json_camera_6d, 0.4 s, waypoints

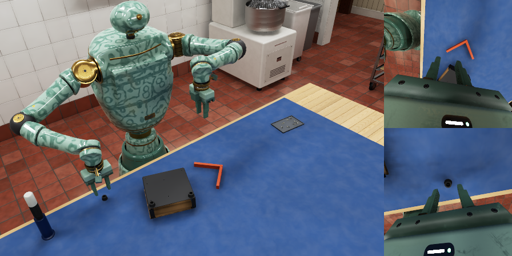R -369 252 1308, 5 81 59, -80 38 -46, 45. L 44 -65 1352, 4 81 59, 59 45 -67, 36. Base. Camera 1008, -5 -81 -59
{"right": {"position": [-0.369, 0.252, 1.308], "rotation": [0.594, 0.453, -0.665, -0.803, 0.381, -0.457], "gripper": 0.045}, "left": {"position": [0.044, -0.065, 1.352], "rotation": [0.803, -0.378, 0.461, 0.595, 0.449, -0.667], "gripper": 0.036}, "base": [0.000, 0.000, 0.000]}

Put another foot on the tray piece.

{"right": {"position": [-0.369, 0.259, 1.313], "rotation": [0.594, 0.451, -0.666, -0.803, 0.381, -0.458], "gripper": 0.045}, "left": {"position": [0.044, -0.065, 1.352], "rotation": [0.803, -0.378, 0.461, 0.595, 0.449, -0.667], "gripper": 0.036}, "base": [0.000, 0.000, 0.000]}
